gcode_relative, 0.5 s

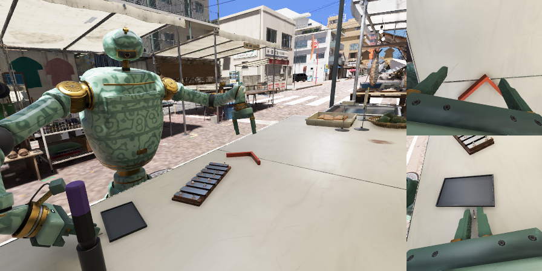R 529 -388 29, 3 76 -64, 100 -4 0, 13. L 504 412 103, 21 0 -98, 96 -18 20, 105. Base. Camera 1049 -530 374, -65 72 -25, 75 66 -5

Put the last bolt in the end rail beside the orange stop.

T1 G91 G1 X-2.8 Y1.6 Z-8.4 A0.0 B0.0 C-0.5 S13.1
